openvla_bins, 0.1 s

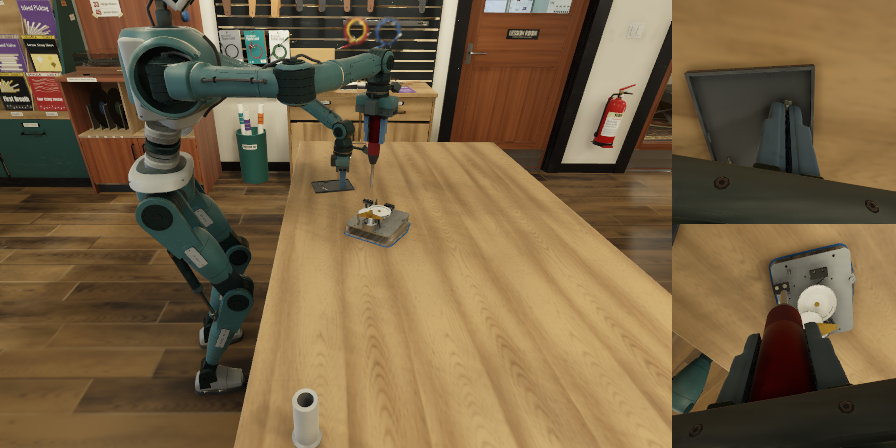R 112 -250 1118, -1 86 51, 87 26 -42, 36. L 25 -146 1435, -1 86 50, -5 50 -86, 2. Base. Camera 605, 1 -87 -50

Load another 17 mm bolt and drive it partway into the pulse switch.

125 127 126 133 131 136 1 128 125 125 128 128 128 0 128 128 128
